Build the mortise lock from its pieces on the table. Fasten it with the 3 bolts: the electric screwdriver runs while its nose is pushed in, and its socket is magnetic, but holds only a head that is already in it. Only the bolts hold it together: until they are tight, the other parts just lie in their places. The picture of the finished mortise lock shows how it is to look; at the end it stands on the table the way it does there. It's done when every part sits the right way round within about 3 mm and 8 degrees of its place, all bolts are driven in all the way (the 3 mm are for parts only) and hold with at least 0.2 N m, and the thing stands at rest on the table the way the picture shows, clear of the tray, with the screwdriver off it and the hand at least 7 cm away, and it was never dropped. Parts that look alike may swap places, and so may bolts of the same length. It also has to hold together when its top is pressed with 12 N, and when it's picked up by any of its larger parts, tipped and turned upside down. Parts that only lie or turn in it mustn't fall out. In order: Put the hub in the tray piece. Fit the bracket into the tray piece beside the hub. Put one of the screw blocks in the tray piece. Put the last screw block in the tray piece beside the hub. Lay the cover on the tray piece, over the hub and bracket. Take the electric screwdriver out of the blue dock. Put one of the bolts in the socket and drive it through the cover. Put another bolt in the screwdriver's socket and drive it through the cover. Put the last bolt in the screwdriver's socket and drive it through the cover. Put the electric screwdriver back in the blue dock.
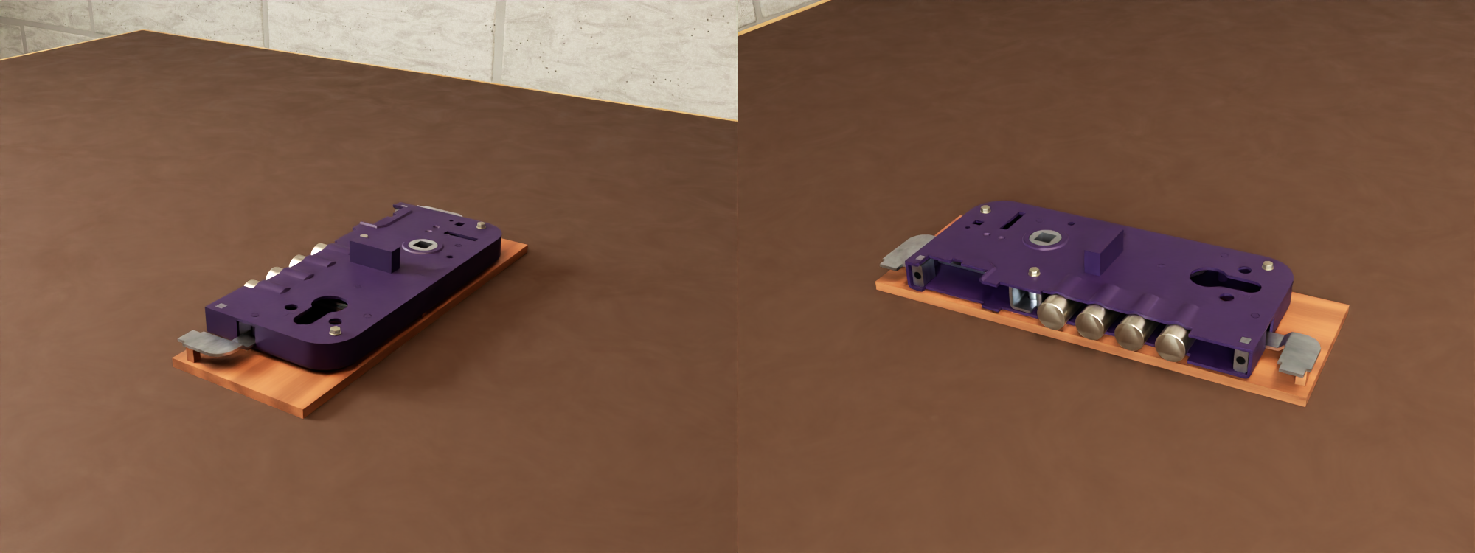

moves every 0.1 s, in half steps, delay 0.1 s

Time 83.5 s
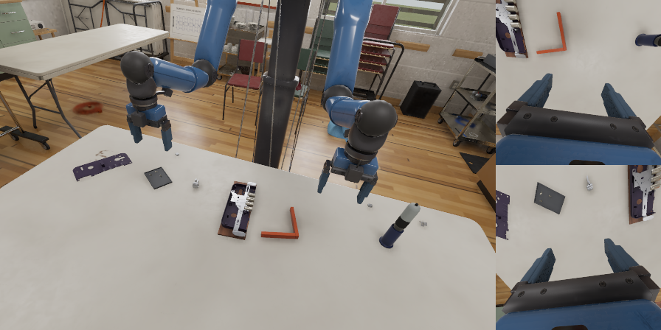C539 R438609403500600500595500469094e469575472 L574610360500600501595500469094e584575435

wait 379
R500502500 L500502500
R500512500e500512500 L500512500e500512500
R500528502e500530500 L500528500e500530500
R500542502e500544500 L500542500e500544500
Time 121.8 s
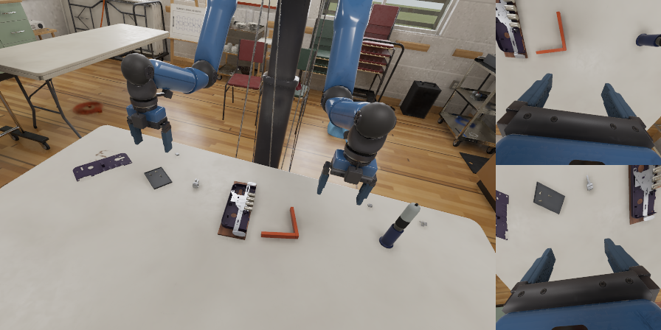C539 R438611403500600500595500469094e469576472 L574613360500600501595500469094e584576435

R500550500e500552498 L500550500e500554500
R500556498e500560498 L500556500e500560500
R500556500e500564498 L500556500e500564498
R500552500e498566496 L500552502e499566496
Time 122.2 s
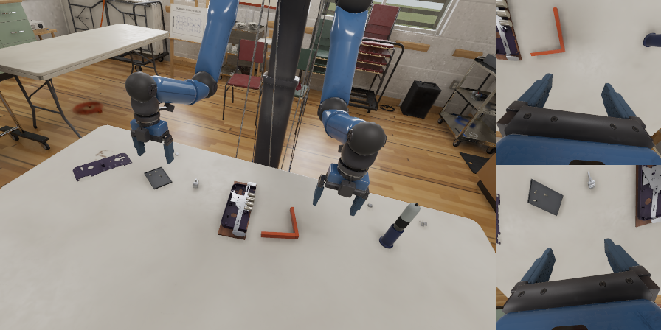C539 R438623403500600500595500469094e469586472 L574624360500600500595500469094e584586436

R500546500e497562494 L500544502e499562494
R500532500e497552494 L500532500e499552494
R500516500e497536494 L500516500e499536494
L500504500
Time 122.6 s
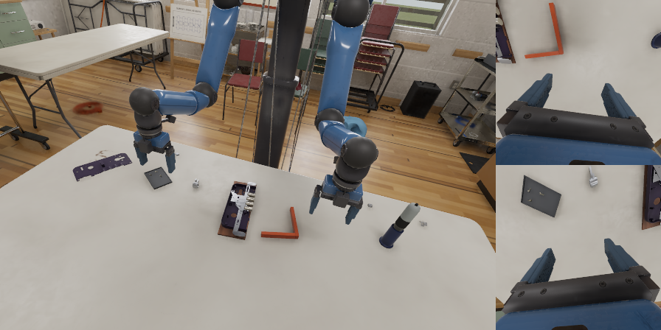C539 R438632403500600500595500469094e469596472 L574633360500600501595500469094e584596436

hold
hold
hold
hold
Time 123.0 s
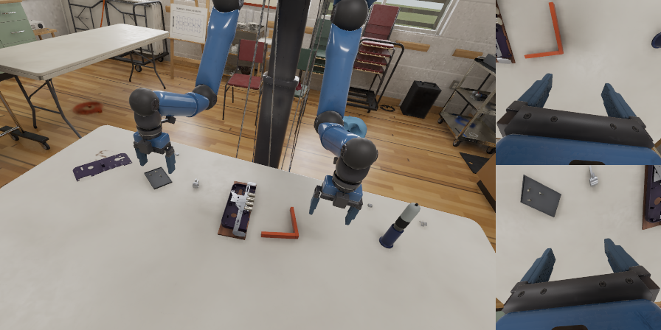C539 R438632402500600500595500469094e469598472 L574633360500600500595500469094e584598435

hold
hold
hold
hold
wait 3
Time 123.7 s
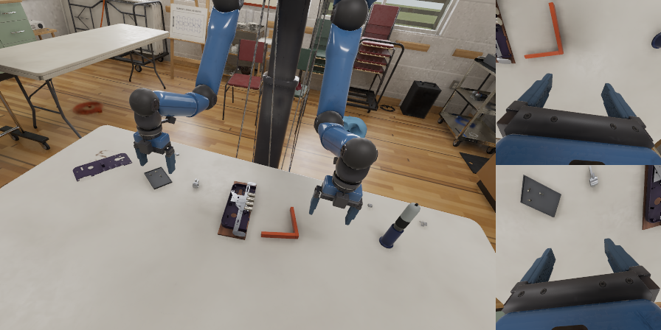C539 R438632403500600500595500469094e469598472 L574633360500600501595500469094e584598435

hold
R500500502500500500460
R507512505496500501460
R515526510492498503460
R528544517486498504500
R537560519480498505500
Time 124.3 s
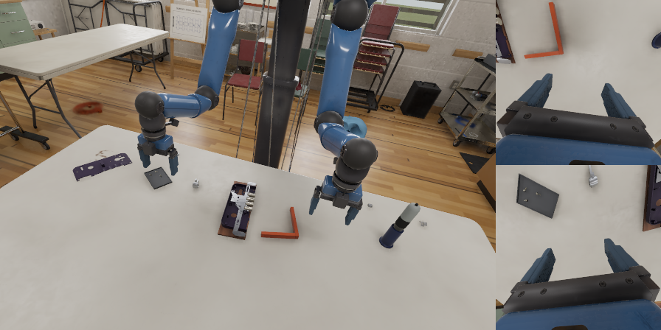C539 R440636404498600496595500470090e470600475 L574633360500600501595500469094e584598435

R541570523479498507462
R542574527477498507500
R542576527477496507500
R541574523477496507500
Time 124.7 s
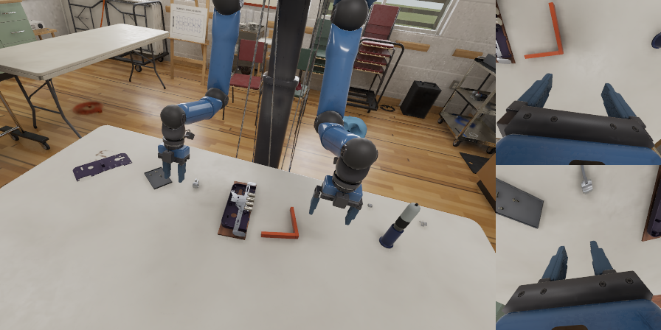C539 R450652409494598480596500472045e479608492 L574633360500600501595500469094e584598435

R535562518480498505500
R522552513486498504500
R511542507
R504534503498500500500
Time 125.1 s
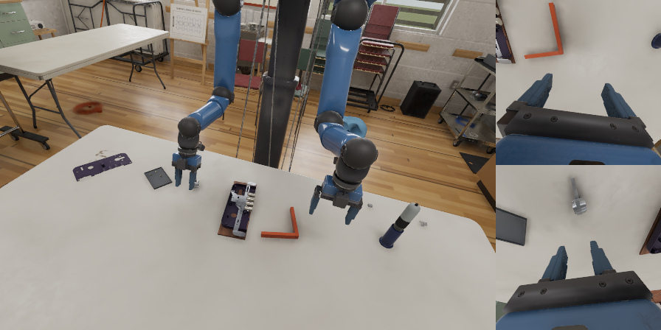C539 R456665413491594468596500474045e485610507 L574633360500600500595500469094e584598435

R502522502
R500508500
hold
hold
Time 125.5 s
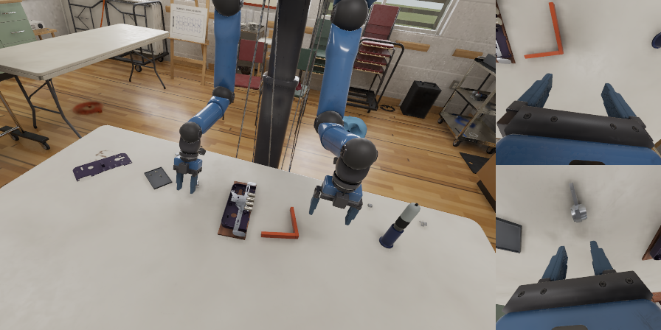C539 R456669413491594467596500473045e486611508 L574633360500600501595500469094e584598435

hold
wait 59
R500498502500500500486
R503486506
R506472513504498499500
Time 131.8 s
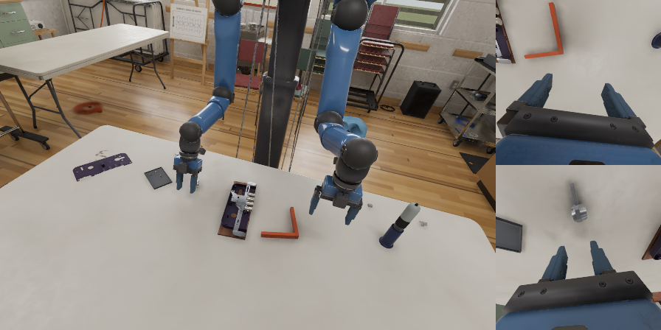C539 R456669413491594467596500473045e486611508 L574633360500600501595500469094e584598435

R513454527510496497500
R521444540514494496500
R524474545516492496500
R524518549516492496500
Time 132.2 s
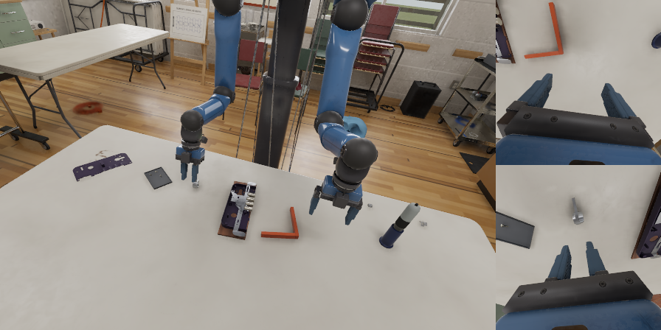C539 R460659420494596474597500477031e486611510 L574633360500600501595500469094e584598435

R517536540514494496500
R509532525508496497500
R505518511504498498500
R502506504
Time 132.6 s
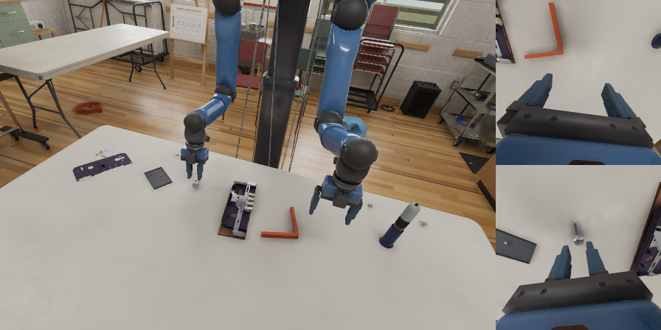C539 R463666427497598482598499481031e487611514 L574633360500600501595500469094e584598435

hold
hold
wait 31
R500502500
R500512498
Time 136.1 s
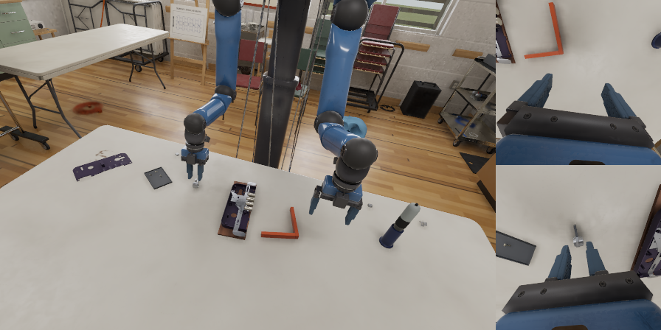C539 R463666427497598482598499481031e487611514 L574633360500600501595500469094e584598435

R499524496
R499526496
R499524496
R500518498
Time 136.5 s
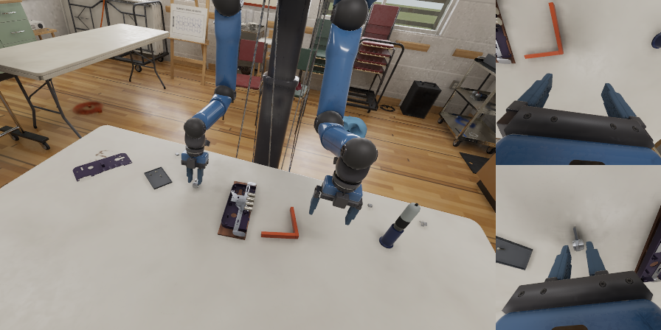C539 R463671426497598482598499481031e487611513 L574633360500600501595500469094e584598435

R502512498
R502506498
hold
hold
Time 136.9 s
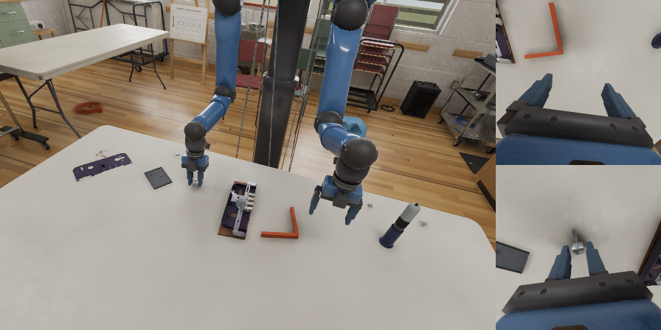C539 R463673426497598482598499481031e487611513 L574633360500600501595500469094e584598435

R500500500500500500494
hold
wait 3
R500498500500500500494
hold
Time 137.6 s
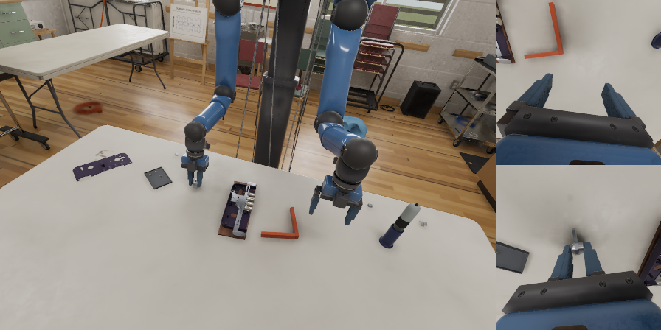C539 R463673426497598482598499481025e487611513 L574633360500600501595500469094e584598435

R500498500500500500494
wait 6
R500500502
hold
hold
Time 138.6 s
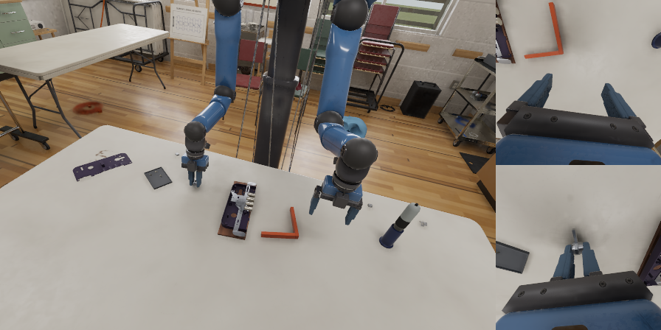C539 R463673426497598482598499481020e487611513 L574633360500600501595500469094e584598435

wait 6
R500494500 L497500504496498502460
R500476498 L486504516489492507460
R506464497502502500500 L477508527481484510460
R515466494506508497500 L470508534475480513500
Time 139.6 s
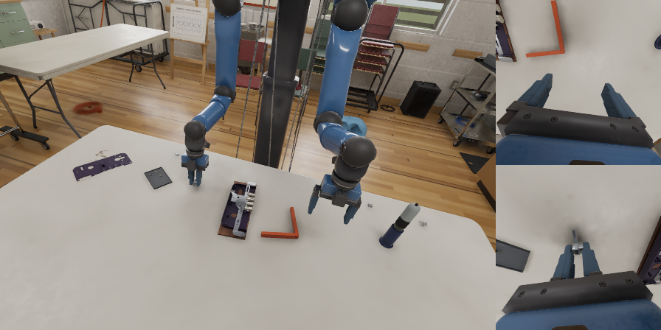C539 R463671426497598482598499481020e487611513 L572634361498600497596501472094e584600438

R525474491511516493500 L466508535474480515460
R535484487517524490500 L466508535474480517460
R542490485519528488500 L468510534474480517460
R544490482518528486500 L470510534474480517473
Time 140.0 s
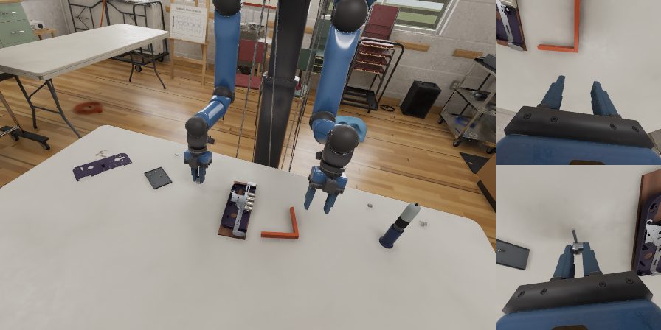C539 R469665424500600490595497469020e486610507 L565636369489597476599508486044e585607456

R546490484518528486500 L472508534474480515500
R548490484521528487500 L470506536474480515500
R548488482521528487500 L470506536474480517500
R546488480518528486500 L472508534474480517500
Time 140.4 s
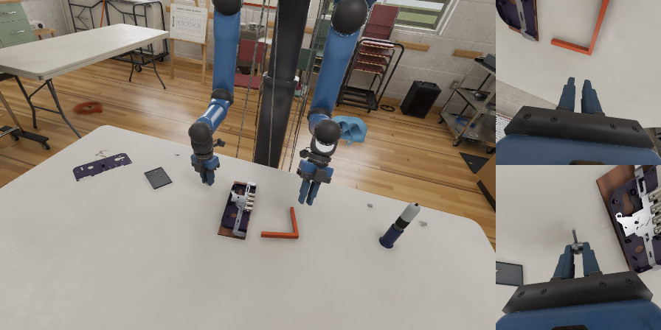C539 R479663420510599504586494449020e485609496 L559638376483588456598519499017e589611476

R544490480518530486500 L472508534474480515500
R546488482519530488500 L473508538474478515500
R546488482519528488500 L473506540474478515500
R546488482519528488500 L475504538474480515500
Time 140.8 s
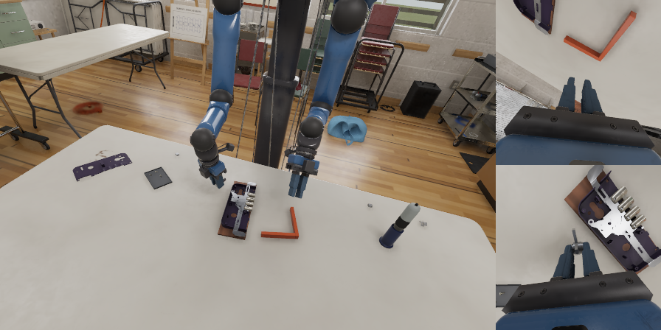C539 R488661416520597514573494432020e484606486 L553639383482577439595530509017e596610493

R548488480519528488500 L475506538474480517500
R548488480518528486500 L475508538474480517500
R548488480518528486500 L472506536474480517500
R550488480519528488500 L472504536474480515500
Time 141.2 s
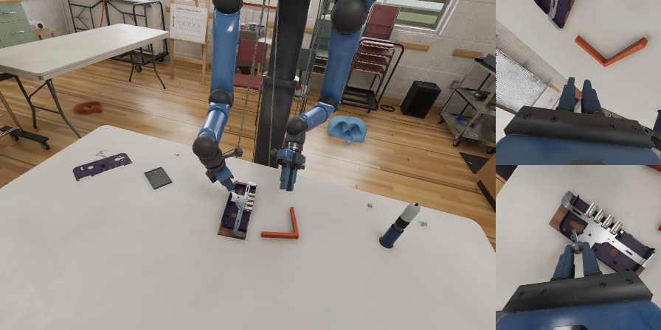C539 R498659412533592522556499417020e485603477 L547641392485561422589544516017e607607501

R548488480519530488500 L474504532474480515500
R546488478518530486500 L478506521478482515500
R545486476518528486500 L483508506481486512500
R546486478519528488500 L490510487
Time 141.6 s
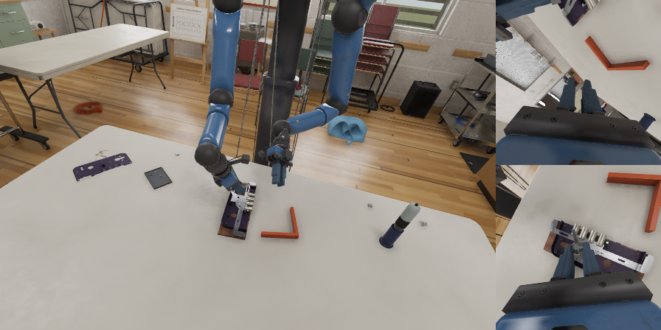C539 R511656406549583526534509406020e485600471 L541642399492541409579558519017e613607495

R546488478519528488500 L497510476498498502500
R547486476518528486500 L502506484
R549486476519530488500
R547486476519530488500
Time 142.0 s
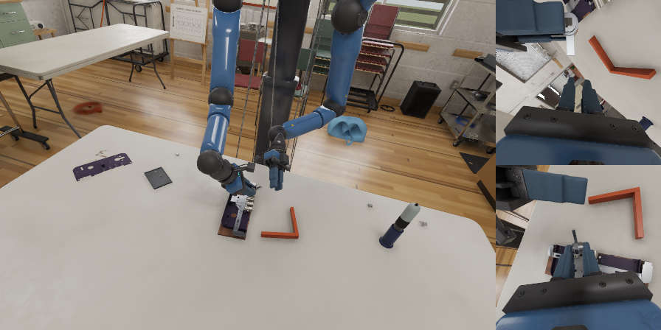C539 R521653401563573526515521403020e486596465 L540644396494537407577561519017e609608493

R544486478519528488500
R538488479517524488500
R530492484513520490500
R515496490
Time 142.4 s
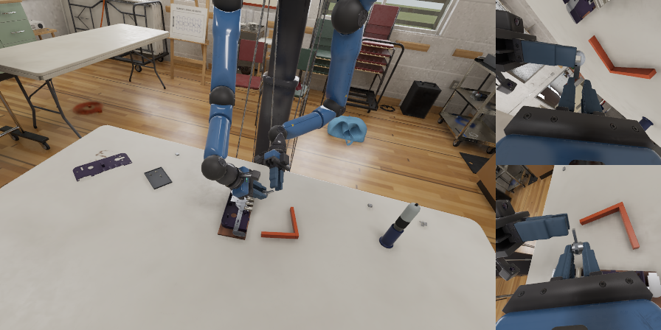C539 R530651396573565522499533405020e487594461 L540644396494537407577561519017e609608493

R504498498
hold
hold
hold
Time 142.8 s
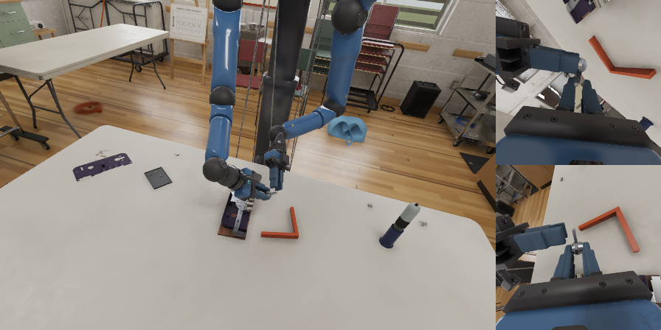C539 R533650394576562519494537407020e488594461 L540644396494537407577561519017e609608493

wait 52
L498500500
L497502494
L496502486
L498504484
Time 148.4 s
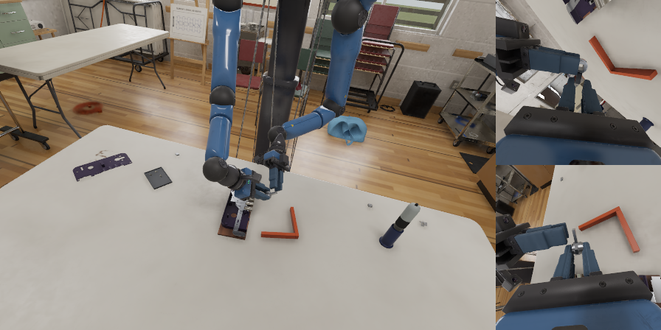C539 R533650395576562519494537407020e488594461 L539644395494537407577561519017e609608493

L498504486
L498504488500500498500
L499502492
L499500496
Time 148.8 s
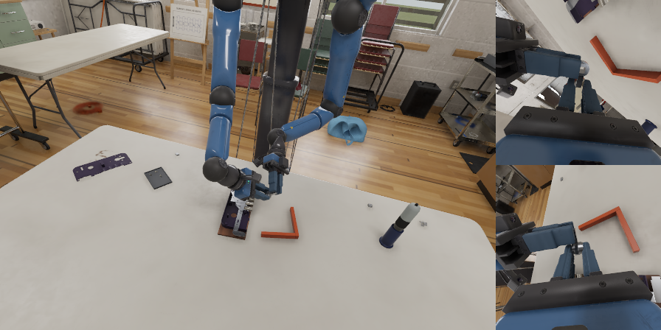C539 R533650394576562519494537407020e487594461 L539645392494537407577561519017e606609493

hold
hold
L500500500500500500483
hold
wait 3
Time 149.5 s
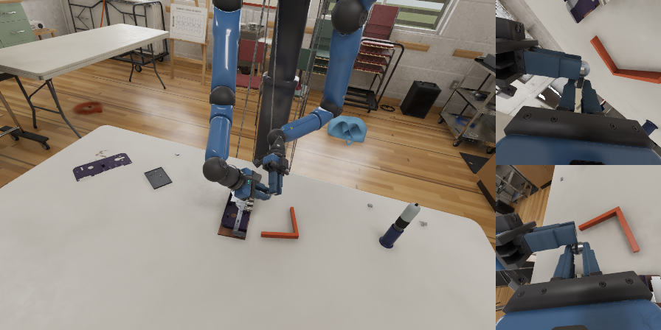C539 R533650394576562519494537407020e487594461 L539646392494537407577561519011e606609492

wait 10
R502500500500500500514
R502500500500500500508
hold
hold
hold
hold
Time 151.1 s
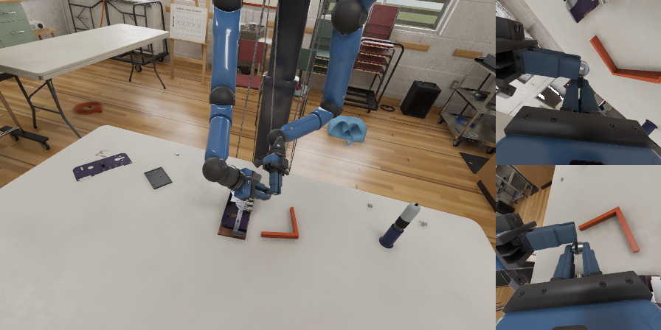C539 R532650394576562519494537407020e487594461 L539645391494537407577561519009e606609492

R500500502 L500500502
hold
R496496499
R485488496
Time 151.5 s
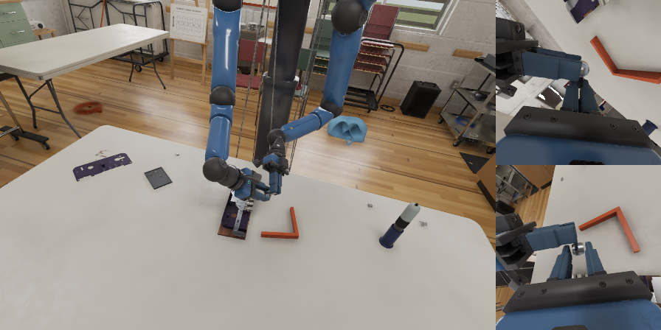C539 R533650395576562519494537407028e487594461 L538645392494537407577561519009e606609492

R477482495
R475480495
R479484497
R490490499
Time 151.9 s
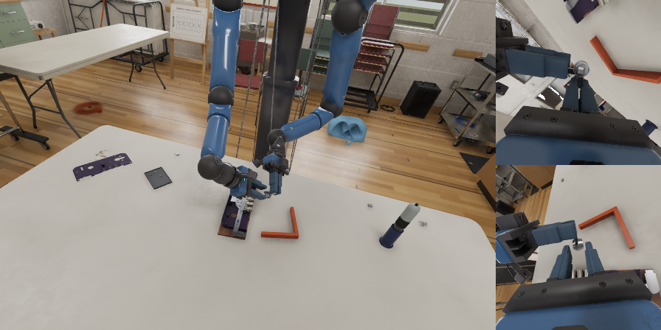C539 R529647394576562519494537407028e486594461 L539646392494537407577561519009e606609492

hold
hold
hold
R500500500
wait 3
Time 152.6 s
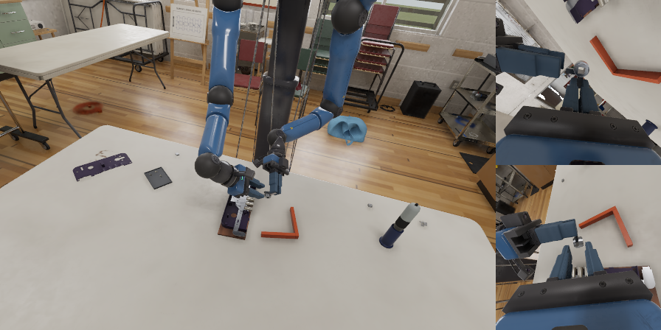C539 R527646393576562519494537407028e485594461 L539646392494537407577561519009e606609492

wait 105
R492496499 L494502499506502497500
R478486499 L481510494515508492500
R464480503494498501500 L470514490523516489500
R457486510486494504500 L464514488527520487500
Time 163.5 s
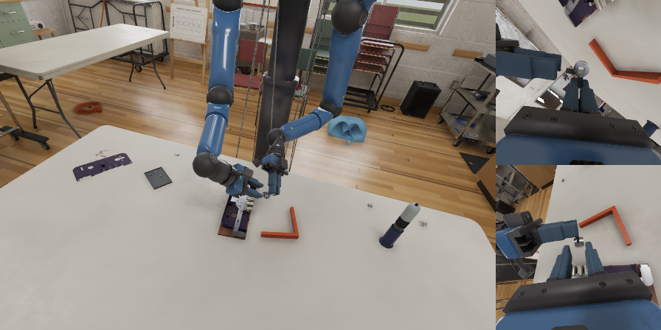C539 R525644393576562519494536407028e484593461 L537647391493542409579557520009e604609492

R452490516479488507500 L464514488528520486500
R444492521473484508500 L466516490528518486500
R439494524469484508500 L469516492528518486500
R439494526469484508500 L469516492528518486500
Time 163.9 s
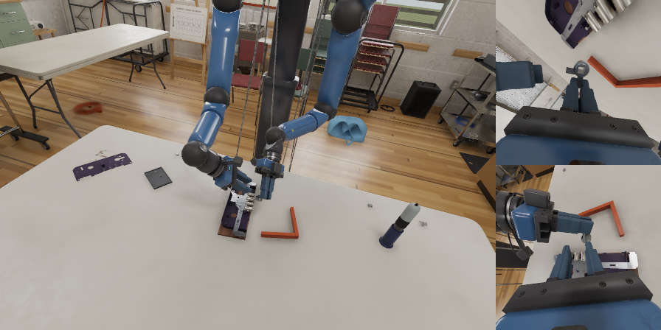C539 R514642396572568515500521402028e481598467 L529650389486561422587545519009e597610487

R441494526469482510500 L469516492528520486500
R441494526471480512500 L467516492528520484500
R443494527473480511500 L466516490528518484500
R443496527473482511500 L468514490528518486500
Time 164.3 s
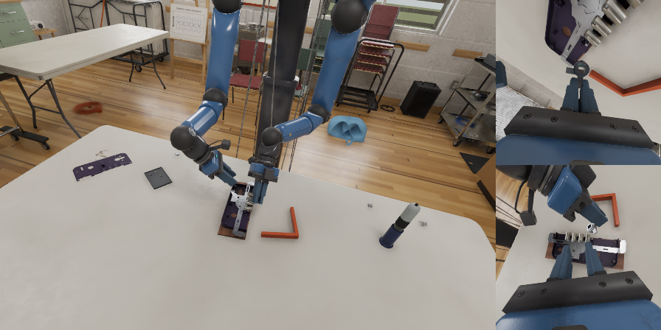C539 R500640402565576507513498401028e479602476 L522654387483578439594531513009e588611479

R445498527472480514500 L470514490528518486500
R451498524472478514500 L471512492528518486500
R453498524475480513500 L469512492528520486500
R453500524476480515500 L469512492528520484500
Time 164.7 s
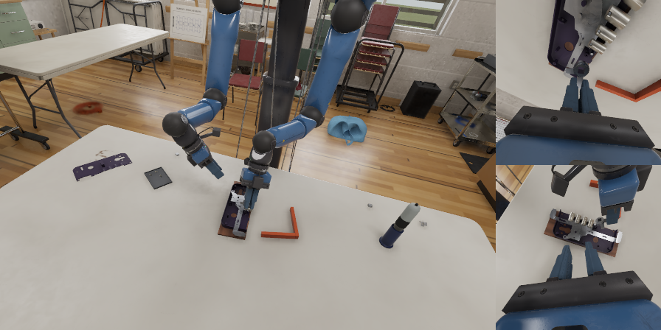C539 R488640408557582499529479407028e478605484 L515658385485590460598518505009e578609467

R456502522476478517500 L471512494528518484500
R458504519476478517500 L473510495528518486500
R462504517478478517500 L477510495528518486500
R466506518478476517500 L481510496527518487500
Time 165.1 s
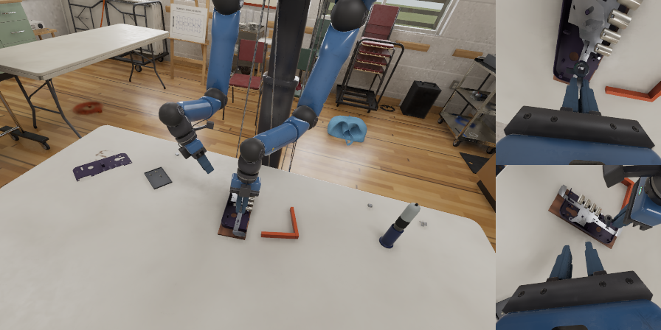C539 R478640413547588491547466418028e478607491 L509661383492598482600507493009e566603454

R470506518480476519500 L483512496523516489500
R472506518480476521500 L481516494515510492500
R476508515480476521500 L483522494507504495500
R479510513482476520500 L490526499
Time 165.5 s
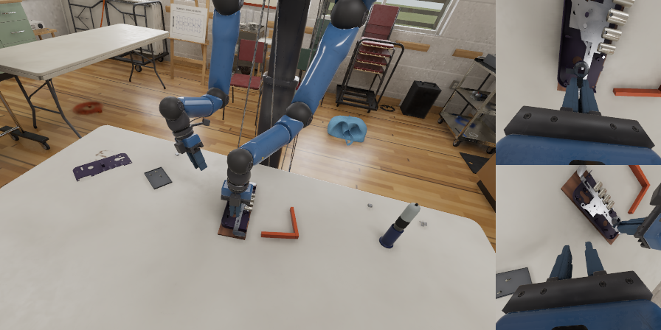C539 R471642417537592484566463434028e480609497 L505664382500600500598500483009e557595442

R481512512482476520500 L496522501
R484512514485476522500 L500512502
R486512514485476524500
R489514511485476522500
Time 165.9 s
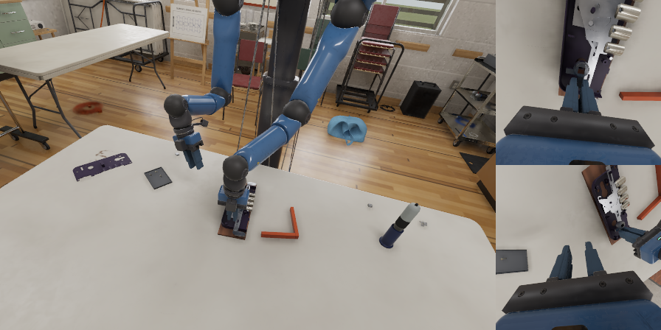C539 R467644419527594478580466451028e483610503 L503668382501600501598499482009e554593440

R491514511487476522500
R493514509489476524500
R495516509491476525500
R495516511491476525500
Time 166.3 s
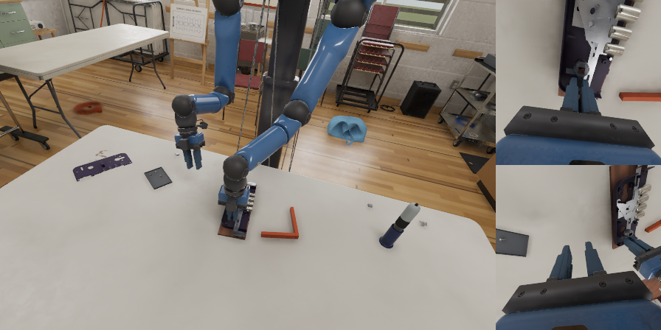C539 R465647422515595472593477470028e486611511 L503668382501600501598500482009e554593440

R497514510491476525500
R497514508493478523500 L500498500
R499510506494482519500
hold
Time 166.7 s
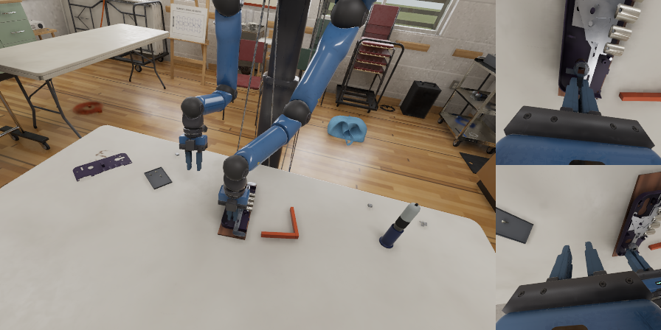C539 R464651424501595467600496491028e489611517 L503668382501600501598500482009e554593440

hold
hold
hold
hold
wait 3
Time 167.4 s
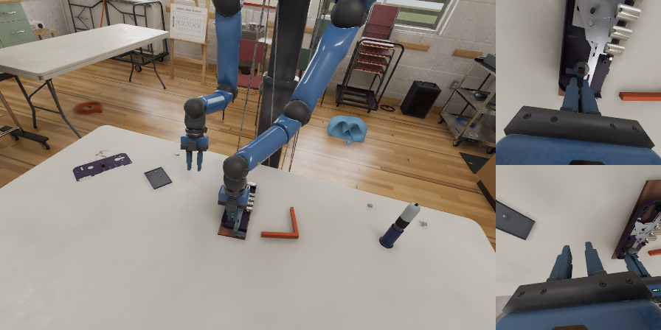C539 R464652425498594466600500495028e489611519 L503668382501600501598500482009e554593440

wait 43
L500500500496502501500
L500500502486506502500
L501502504480508505500
L501502504480508505500
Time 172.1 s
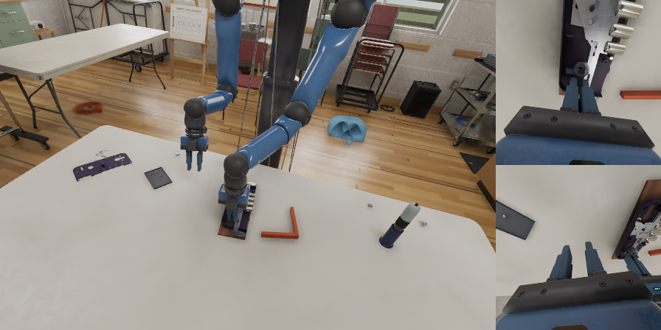C539 R464652424498594466600500495028e489611519 L503669382499600494598499479009e556595443

L500506502486506502500
L500510502494502501500
L498510498498500500500
L498508498500502500500
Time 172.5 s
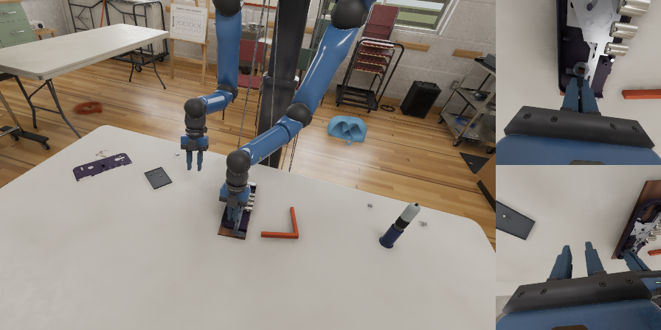C539 R464652425498594466600500495028e489611519 L503670382497599486597499476009e559599448

L496504499500504500500
hold
L498500498500502498500
L500502500
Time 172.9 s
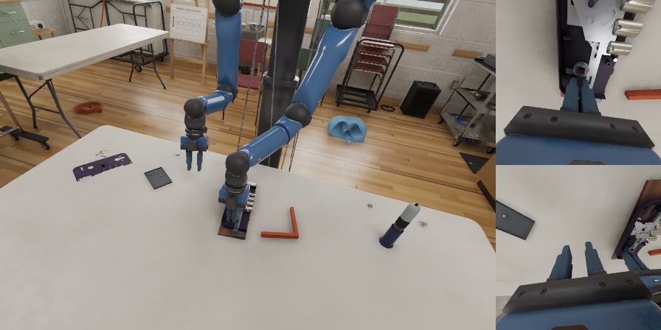C539 R464652425498594466600500495028e489611519 L503671382497599486597499474009e558598448

hold
hold
L500500502
L501500504500498502500
L501500504
